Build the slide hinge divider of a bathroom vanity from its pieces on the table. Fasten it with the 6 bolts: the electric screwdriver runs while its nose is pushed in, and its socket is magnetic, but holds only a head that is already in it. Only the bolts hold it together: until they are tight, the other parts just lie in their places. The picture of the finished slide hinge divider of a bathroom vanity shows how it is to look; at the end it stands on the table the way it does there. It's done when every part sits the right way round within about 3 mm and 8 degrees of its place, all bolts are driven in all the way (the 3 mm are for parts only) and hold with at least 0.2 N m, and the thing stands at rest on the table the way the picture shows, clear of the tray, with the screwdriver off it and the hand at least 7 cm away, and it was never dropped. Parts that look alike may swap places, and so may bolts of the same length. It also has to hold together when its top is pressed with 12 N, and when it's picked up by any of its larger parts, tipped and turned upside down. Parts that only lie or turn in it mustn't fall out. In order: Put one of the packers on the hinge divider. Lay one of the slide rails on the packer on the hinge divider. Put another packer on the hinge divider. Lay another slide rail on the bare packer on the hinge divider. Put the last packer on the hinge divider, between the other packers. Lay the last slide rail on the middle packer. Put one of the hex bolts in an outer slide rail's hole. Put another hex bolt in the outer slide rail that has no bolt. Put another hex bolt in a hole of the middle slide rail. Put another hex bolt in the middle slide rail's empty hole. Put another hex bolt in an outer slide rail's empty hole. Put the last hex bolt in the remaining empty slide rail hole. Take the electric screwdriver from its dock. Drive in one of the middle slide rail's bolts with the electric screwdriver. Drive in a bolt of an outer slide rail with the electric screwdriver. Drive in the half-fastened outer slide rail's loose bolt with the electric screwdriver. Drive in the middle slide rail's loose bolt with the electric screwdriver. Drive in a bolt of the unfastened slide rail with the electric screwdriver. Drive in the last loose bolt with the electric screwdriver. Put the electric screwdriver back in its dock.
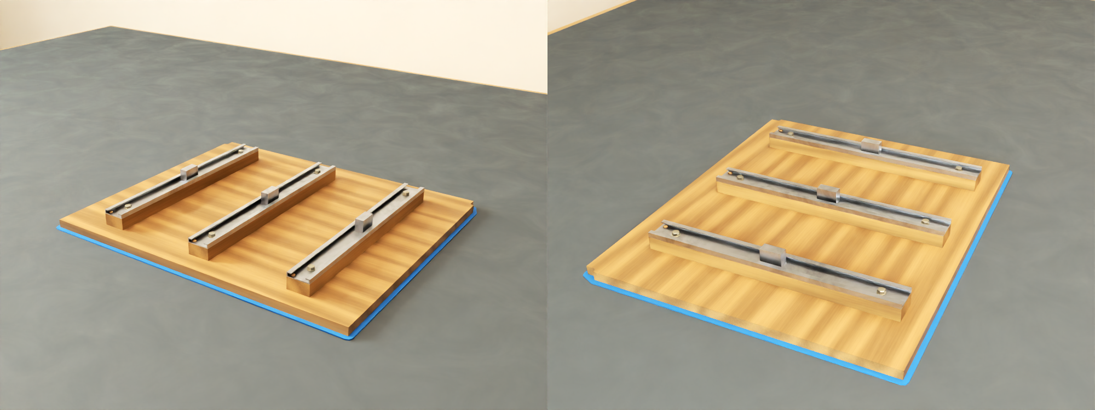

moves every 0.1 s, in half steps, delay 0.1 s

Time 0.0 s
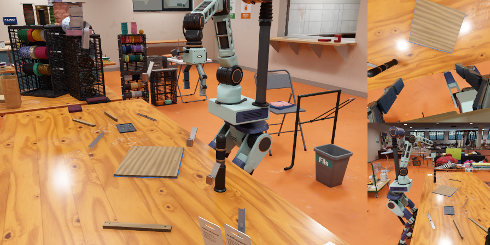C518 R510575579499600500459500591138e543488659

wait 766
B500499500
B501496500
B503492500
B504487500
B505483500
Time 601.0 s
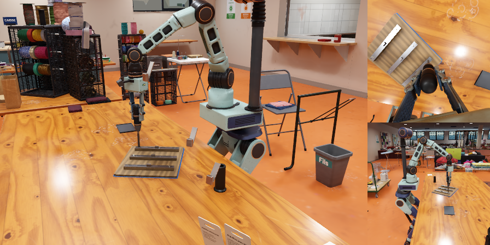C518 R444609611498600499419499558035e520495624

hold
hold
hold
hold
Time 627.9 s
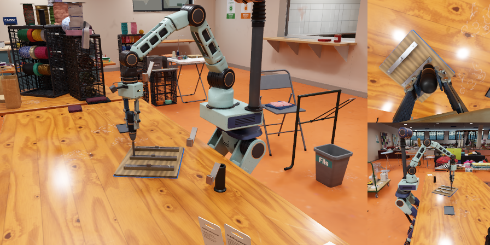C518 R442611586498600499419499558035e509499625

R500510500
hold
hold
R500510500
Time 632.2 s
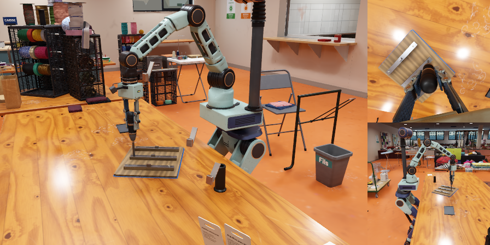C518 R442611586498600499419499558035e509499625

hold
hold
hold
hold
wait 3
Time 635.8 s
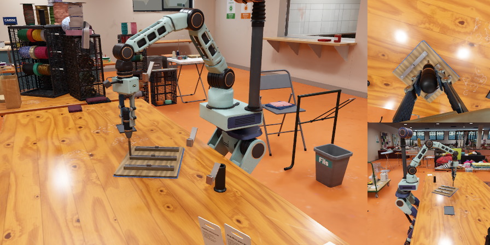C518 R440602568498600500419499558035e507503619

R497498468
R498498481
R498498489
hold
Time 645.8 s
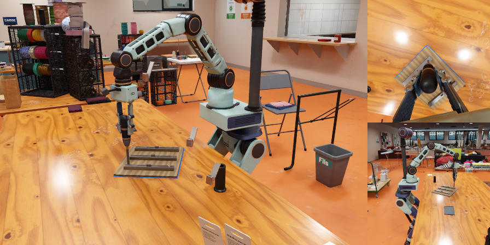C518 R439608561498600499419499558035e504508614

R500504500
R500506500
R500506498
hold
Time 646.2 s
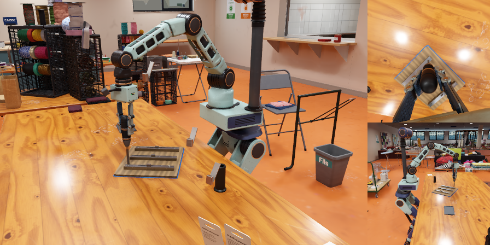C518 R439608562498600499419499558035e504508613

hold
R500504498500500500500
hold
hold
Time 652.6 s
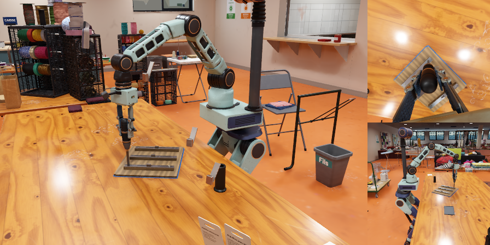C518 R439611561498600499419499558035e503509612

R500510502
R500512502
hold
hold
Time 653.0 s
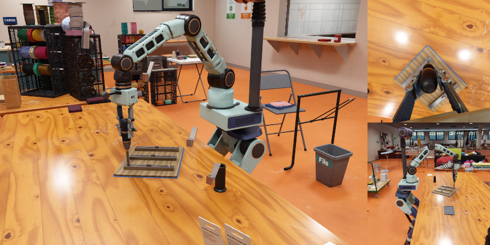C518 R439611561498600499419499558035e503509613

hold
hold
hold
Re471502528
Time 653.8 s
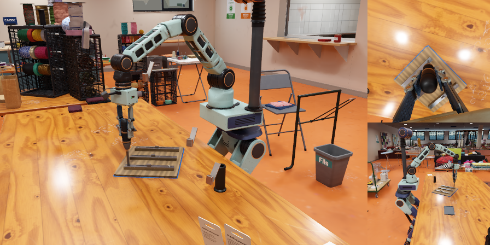C518 R439611561498600499419499558035e500509616

hold
hold
hold
hold
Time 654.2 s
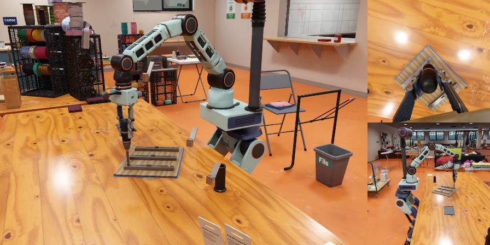C518 R439611561498600499419499558035e500509616

hold
hold
hold
hold
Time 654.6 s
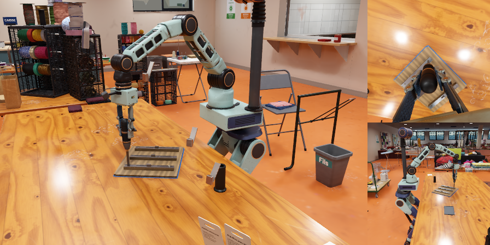C518 R439611561498600499419499558035e500509616

hold
hold
hold
hold
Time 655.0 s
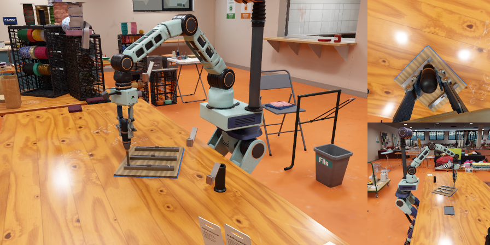C518 R439611561498600499419499558035e500509616

hold
hold
hold
hold
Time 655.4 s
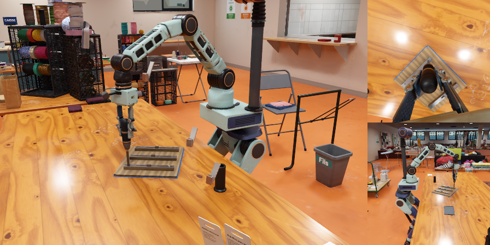C518 R439611561498600499419499558035e500509616

hold
hold
hold
hold
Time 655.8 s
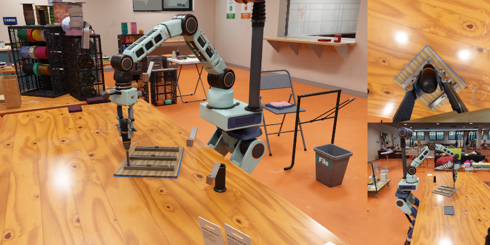C518 R439611561498600499419499558035e500509616

hold
hold
hold
hold
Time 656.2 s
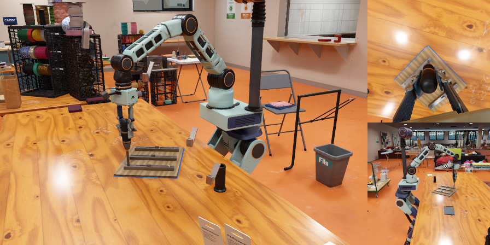C518 R439611561498600499419499558035e500509616

hold
hold
hold
hold
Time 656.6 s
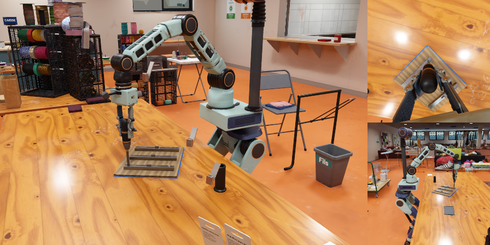C518 R439611561498600499419499558035e500509616

hold
hold
hold
hold
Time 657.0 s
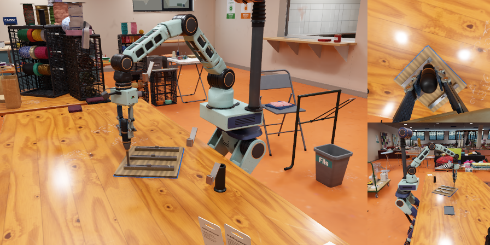C518 R439611561498600499419499558035e500509616

hold
hold
hold
hold
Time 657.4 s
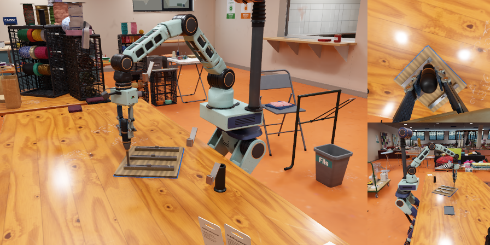C518 R439611561498600499419499558035e500509616

hold
hold
hold
hold
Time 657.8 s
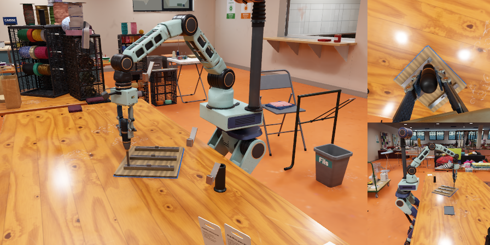C518 R439611561498600499419499558035e500509616

R500508502
R500502502
R498494500
R498486500
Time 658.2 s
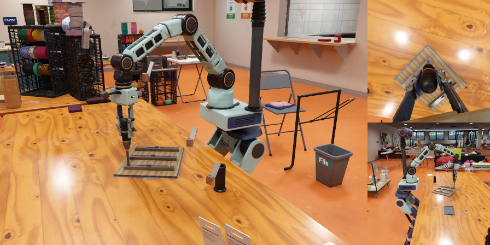C518 R439611561498600499419499558035e500509616

R500478500
R501464502
R501464502
R506470499
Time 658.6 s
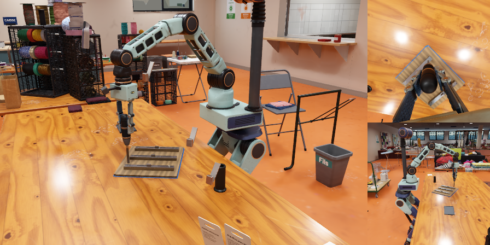C518 R440606561498600499419499558035e501508617

R523476497
R547482495
R572490493
R595496492
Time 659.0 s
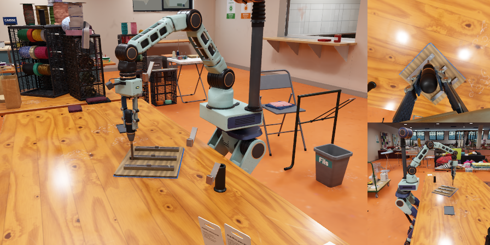C518 R446602560498600499419499558035e505504619

R605500492
R607500491
R595498492
R580498495
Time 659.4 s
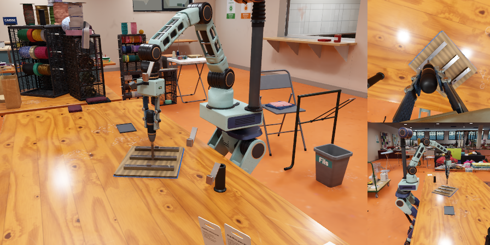C518 R469602558497600499419498558035e517497623

R561498496
R548500497
R532498497
R519498496
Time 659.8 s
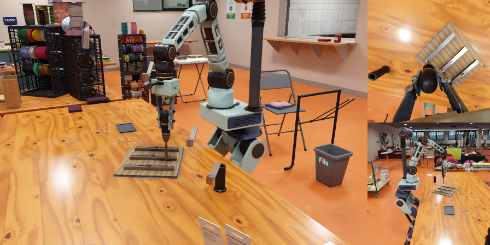C518 R481602557498600499419498558035e523494625

hold
hold
hold
hold
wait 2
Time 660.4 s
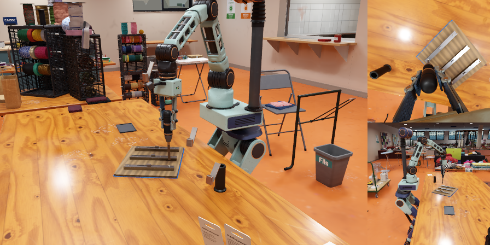C518 R483602557498600499419499558035e524494625

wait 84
R500500500
R500504500
R500510500
R500516500
R502518500
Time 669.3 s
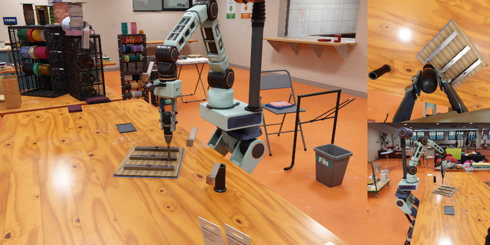C518 R483604557498600499419499558035e523494625

R502516500
R500510500
R500508500
R500506502
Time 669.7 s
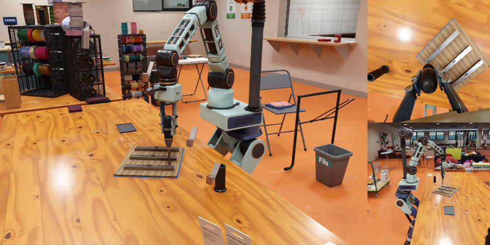C518 R483607557498600499419499558035e523495623

R500506502
R500508502
R500508500502500500500
R500508500
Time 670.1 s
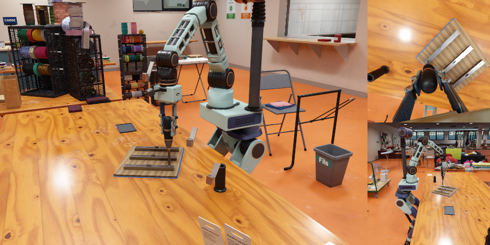C518 R483608557498600499419499558035e522495623

hold
R500506502502500500490
R500506502502500500490
R502506500502500500490
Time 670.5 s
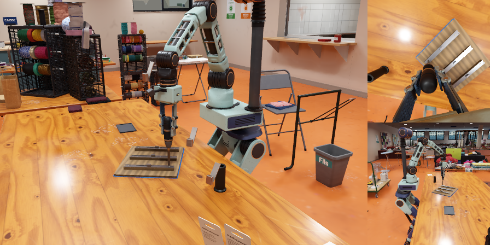C518 R483609557497600499419498558035e522495623

R502506500502500500490
hold
hold
R498506501
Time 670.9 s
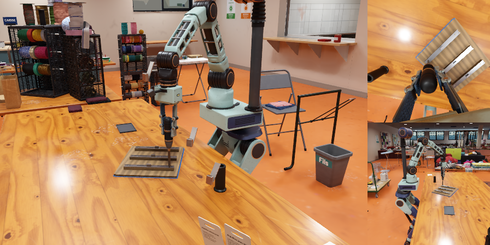C518 R483609557497600499419498558035e522495623

hold
hold
R500506502
R500508502
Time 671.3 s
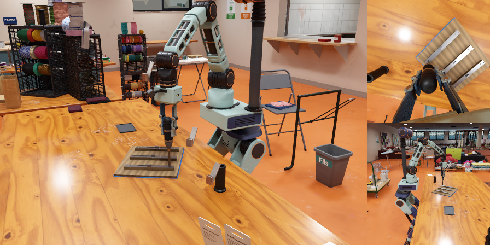C518 R483609557498600499419499558035e522495623

hold
hold
hold
R500508502
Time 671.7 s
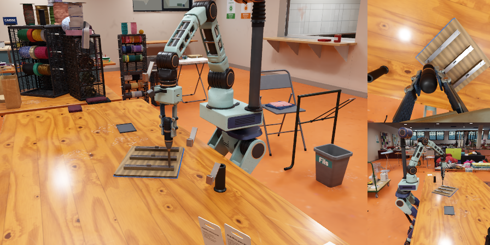C518 R483609557498600499419499558035e522495622

hold
hold
hold
hold
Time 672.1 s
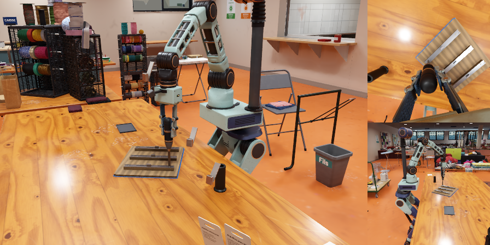C518 R483609557498600499419499558035e522495622

hold
hold
hold
hold
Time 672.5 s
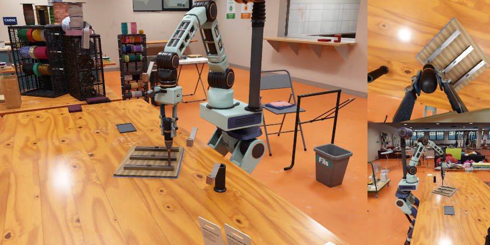C518 R483610557498600499419499558035e522495622

hold
hold
hold
hold
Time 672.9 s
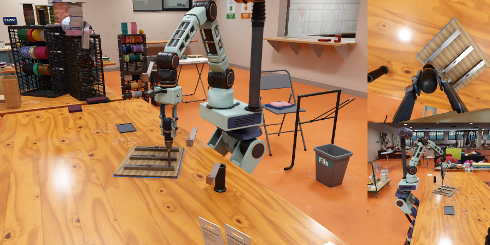C518 R483610557498600499419499558035e522495622

hold
hold
hold
R500508502
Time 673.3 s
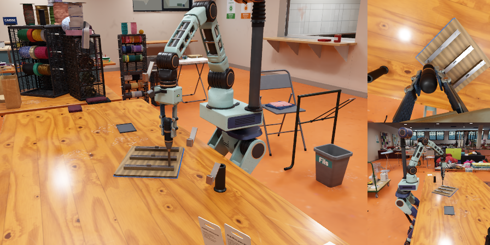C518 R483610557498600499419499558035e522495622

R500510502
hold
hold
R498510501
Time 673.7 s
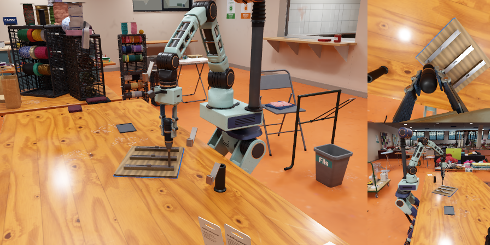C518 R483610557497600499419499558035e522495622

hold
R500510502
hold
R500510502
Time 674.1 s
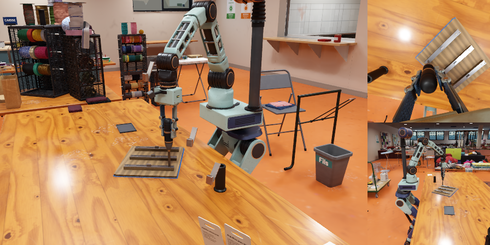C518 R483610557498600499419499558035e522496622

hold
hold
hold
R500510502
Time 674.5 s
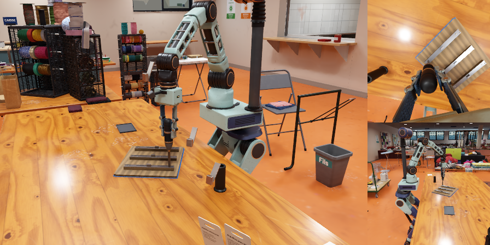C518 R483611557498600499419499558035e522496622

hold
R500510502
hold
hold
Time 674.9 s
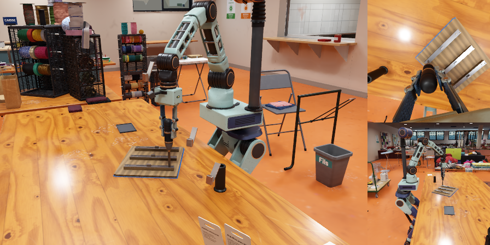C518 R483611557497600499419499558035e522496622

R498512501
hold
R500510502
hold
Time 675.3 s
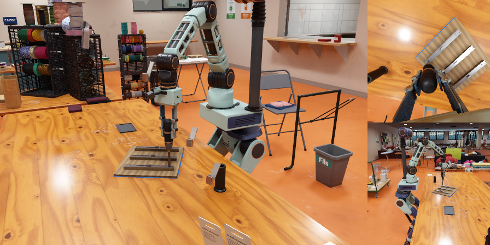C518 R483611557498600499419499558035e522496622

R500510502
hold
hold
R500510502
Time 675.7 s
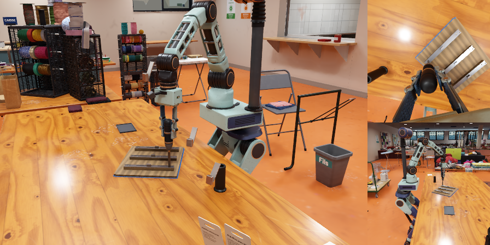C518 R483611557498600499419499558035e522496622

hold
R500512502
hold
R498510501
